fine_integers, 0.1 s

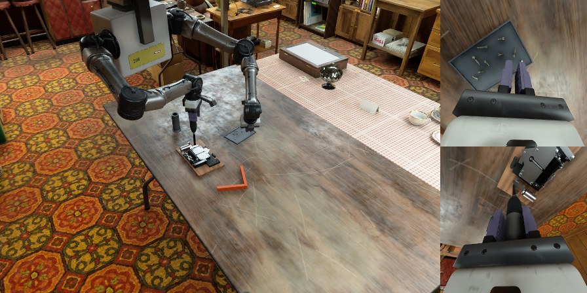R 379 8 191, -1 0 -100, 48 -88 0, 32. L 505 262 48, -34 32 -88, 69 73 0, 10. Base. Camera 1414 -909 1083, -54 57 -62, 74 68 -2
37916,775,19115,-30413,-7797,75,3220,50452,26196,4806,-9918,-24883,-2494,1000,0,0,0

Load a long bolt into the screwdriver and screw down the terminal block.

37899,571,19115,-30434,-7787,-30,0,50459,26190,4810,-9919,-24884,-2494,1000,-9,3,1
